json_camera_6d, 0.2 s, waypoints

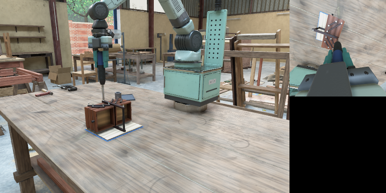R -194 -142 950, 1 97 25, -97 -6 24, 31. Camera 389, -1 -97 -26
{"arm": {"position": [-0.194, -0.142, 0.950], "rotation": [-0.243, 0.249, -0.938, -0.970, -0.056, 0.237], "gripper": 0.031}}

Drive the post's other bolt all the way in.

{"arm": {"position": [-0.194, -0.147, 0.948], "rotation": [-0.243, 0.247, -0.938, -0.970, -0.054, 0.237], "gripper": 0.000}}
